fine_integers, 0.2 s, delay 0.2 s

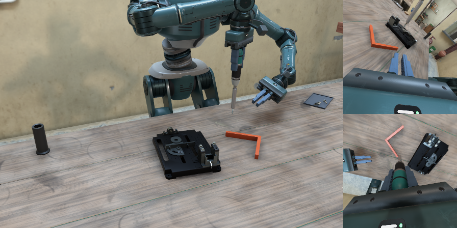R 470 -26 297, 1 0 -100, 50 -87 0, 30. L 397 132 103, 28 -91 -30, -86 -37 36, 10. Base. Camera 1364 -634 655, -82 34 -45, 38 92 0
46981,-2604,29690,30320,8120,102,2990,39703,13236,10343,18043,-8647,9956,996,0,0,0

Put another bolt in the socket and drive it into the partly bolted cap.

53873,-9981,29286,30288,8108,109,0,39336,19157,9921,20658,-3639,6272,998,-1,-24,0
